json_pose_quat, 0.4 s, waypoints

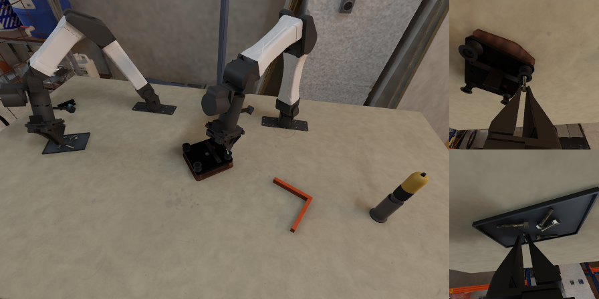R 355 -560 18, 49 11 -87, -24 97 -1, 13. L 335 93 93, 25 -18 -95, 58 81 -1, 10. Camera 841 160 618, -68 -11 -73, -17 99 1
{"right": {"position": [0.355, -0.560, 0.018], "rotation": [0.257, -0.116, 0.959, 0.026], "gripper": 0.013}, "left": {"position": [0.335, 0.093, 0.093], "rotation": [0.148, 0.301, 0.941, -0.051], "gripper": 0.010}}

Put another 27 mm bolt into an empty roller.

{"right": {"position": [0.356, -0.561, 0.018], "rotation": [0.258, -0.116, 0.959, 0.025]}, "left": {"position": [0.334, 0.094, 0.088], "rotation": [0.147, 0.301, 0.941, -0.051], "gripper": 0.000}}
